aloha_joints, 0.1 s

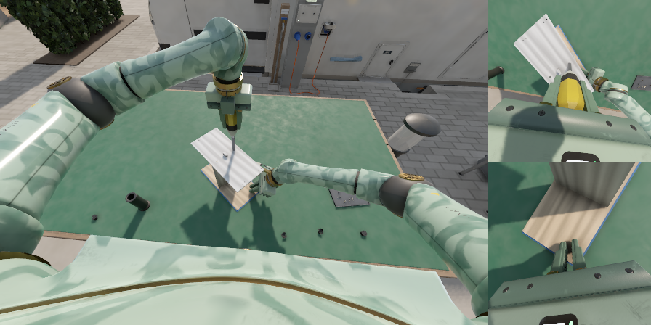R joints 55 22 -98 75 96 -38 -37, 407 -3 21, 0 57 -82, 100 1 0, 10. L joints 82 21 -74 92 124 -127 114, 476 78 325, 2 0 -100, 1 -100 0, 33. Torso joints 412. Base. Head 5 57. Camera 112 6 676, 55 5 -84, 9 -100 0
[1.436, 0.374, -1.292, 1.608, 2.161, -2.221, 1.989, 0.30, 0.965, 0.384, -1.704, 1.307, 1.669, -0.663, -0.641, 0.09, 0.412, 0.000, 0.000, 0.000, 0.094, 0.991]

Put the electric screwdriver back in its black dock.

[1.456, 0.377, -1.275, 1.615, 2.211, -2.260, 2.019, 0.00, 0.970, 0.386, -1.707, 1.315, 1.660, -0.663, -0.628, 0.10, 0.410, 0.000, 0.000, 0.000, 0.095, 0.991]
